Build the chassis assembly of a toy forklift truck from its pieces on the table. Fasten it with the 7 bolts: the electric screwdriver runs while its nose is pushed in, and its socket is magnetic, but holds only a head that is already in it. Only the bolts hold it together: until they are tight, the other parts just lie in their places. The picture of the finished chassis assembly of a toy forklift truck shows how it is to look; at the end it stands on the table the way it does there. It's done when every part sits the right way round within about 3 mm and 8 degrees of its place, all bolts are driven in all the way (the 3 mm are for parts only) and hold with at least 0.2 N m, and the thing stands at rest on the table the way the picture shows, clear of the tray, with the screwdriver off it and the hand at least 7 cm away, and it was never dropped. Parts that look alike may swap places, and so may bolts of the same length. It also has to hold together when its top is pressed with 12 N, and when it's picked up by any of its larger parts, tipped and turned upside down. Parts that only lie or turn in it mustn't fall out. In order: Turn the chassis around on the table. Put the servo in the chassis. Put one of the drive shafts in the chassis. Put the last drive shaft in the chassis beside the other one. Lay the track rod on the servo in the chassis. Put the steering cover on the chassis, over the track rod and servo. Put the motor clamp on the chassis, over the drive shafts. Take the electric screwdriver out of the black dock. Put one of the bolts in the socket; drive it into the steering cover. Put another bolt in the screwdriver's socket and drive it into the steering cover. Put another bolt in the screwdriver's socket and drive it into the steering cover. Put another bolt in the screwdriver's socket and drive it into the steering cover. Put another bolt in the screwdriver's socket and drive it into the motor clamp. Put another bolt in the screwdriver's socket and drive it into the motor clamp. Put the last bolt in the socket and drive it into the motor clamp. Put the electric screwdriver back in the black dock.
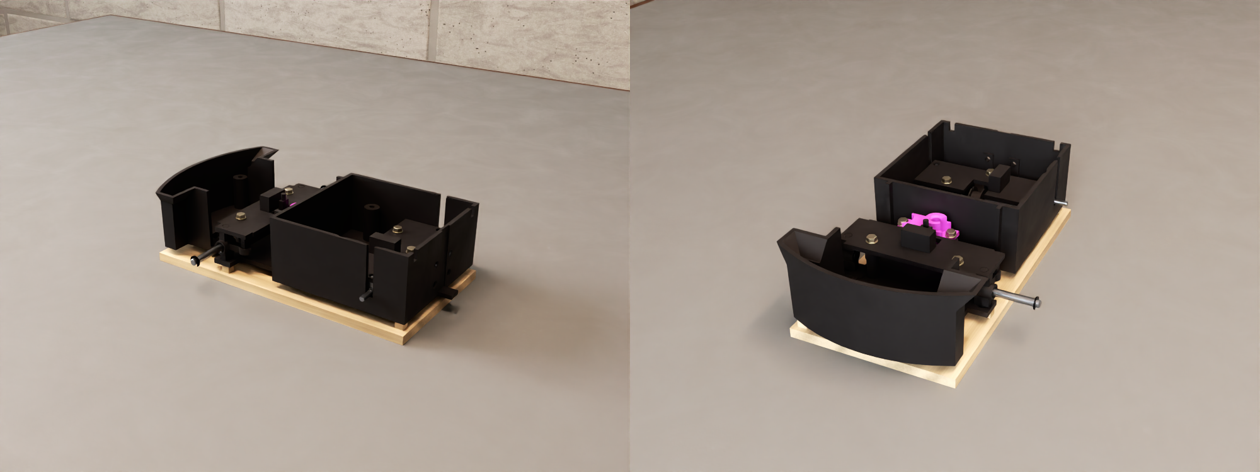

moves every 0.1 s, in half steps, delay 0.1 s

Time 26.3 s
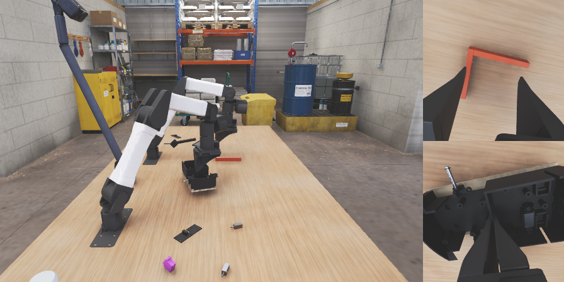C517 R484607499496600499470500595002 L506599578500600498498502600075

R491468493511438489500
R492468492509438490500
R492470492509440490500
R495470493509440490500
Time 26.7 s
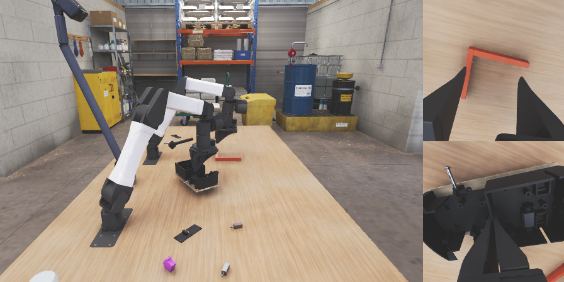C517 R482606498497600499447499585002 L506599578500600498498502600075

R495472493509440490500
R495472493509438490500
R498472494509438490500
R498472496509438490500
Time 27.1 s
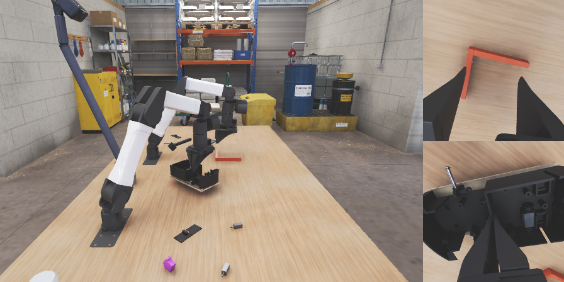C517 R480606496497600499425498566002 L506599578500600498498502600075

R498472496509440490500
R499474498509440490500
R500474500507440491500
R502476499507438491500
